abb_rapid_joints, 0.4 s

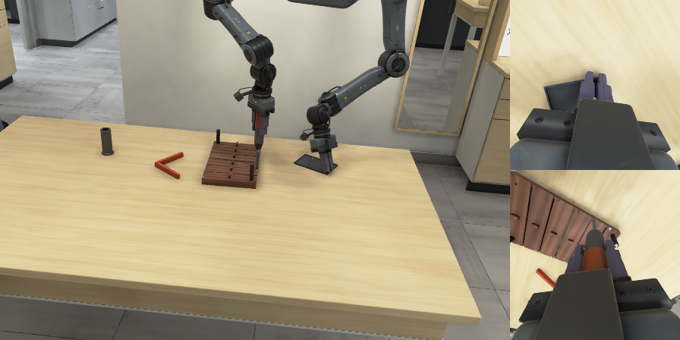R joints 66 12 -97 70 -70 -18 -1, 473 -52 193, 0 0 -100, 54 84 0, 34. L joints 2 17 -60 76 37 -71 84, 323 182 21, 22 36 -91, 86 -52 0, 8. Torso joints 637. Base. Camera 1960 490 893, -82 -30 -48, -38 93 6
T_ROB_R: MoveAbsJ [65.6,12.3,-97.0,70.3,-69.9,-18.3,-1.2], vmax, fine, tool0;
T_ROB_R: g_MoveTo 33.9;
T_ROB_L: MoveAbsJ [1.7,17.4,-59.6,76.4,36.9,-70.6,84.4], vmax, fine, tool0;
T_ROB_L: g_MoveTo 7.9;
Set_torso [637.1];
Set_base [0.0,0.0,0.0];

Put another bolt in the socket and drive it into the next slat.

T_ROB_R: MoveAbsJ [65.4,12.4,-97.2,70.3,-69.4,-18.6,-1.5], vmax, fine, tool0;
T_ROB_R: g_MoveTo 0.0;
T_ROB_L: MoveAbsJ [1.6,17.3,-59.5,76.3,36.8,-70.5,84.4], vmax, fine, tool0;
T_ROB_L: g_MoveTo 0.0;
